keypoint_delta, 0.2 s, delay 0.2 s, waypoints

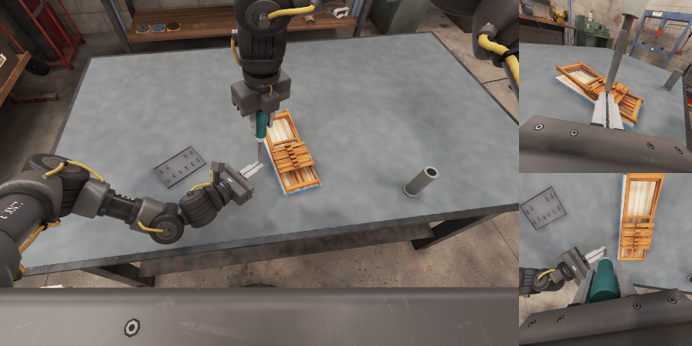R 3 418 391, 0 100 1, 86 0 51, 35. L -5 583 385, 69 18 70, 71 0 -70, 2. Base. Head 0 58. Camera 675, 0 85 53, 100 0 0

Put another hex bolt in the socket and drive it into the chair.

R500499500530500517471500482 L499496500496500503503500496 B500500500 E498500
